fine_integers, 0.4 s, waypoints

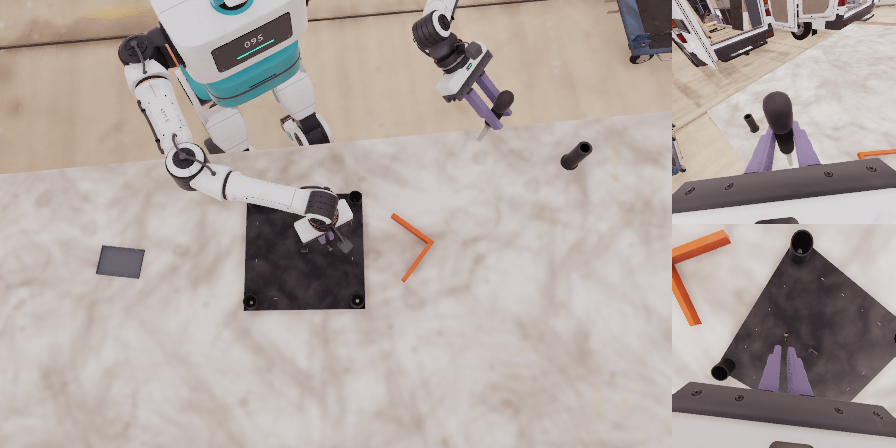R 586 -67 60, 0 1 -100, -6 -100 -1, 12. L 601 382 289, 75 34 -57, 41 -91 -1, 29. Base. Camera 883 -206 1375, -23 13 -96, 51 86 -1
58550,-6747,5970,-31322,936,-42,1192,60113,38227,28872,-25635,-5439,-13384,2904,0,0,0

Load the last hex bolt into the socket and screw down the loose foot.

59608,-6892,2679,-31402,1106,-26,1192,60061,38198,28986,-25626,-5437,-13401,0,5,-13,-5
